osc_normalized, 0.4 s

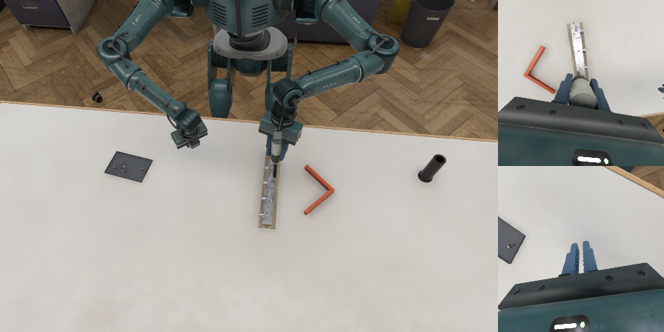R 431 -152 68, -26 -21 -94, -62 78 0, 9. L 529 154 200, 25 -8 -97, -33 -94 0, 32. Base. Camera 1078 169 1035, -51 -9 -86, -12 99 -3

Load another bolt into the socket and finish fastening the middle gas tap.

[0.091, -0.158, -0.014, 0.131, -0.118, 0.419, 0.82, 0.000, 0.000, 0.000, 0.000, 0.000, 0.000, 1.00, 0.000, 0.000, 0.000]
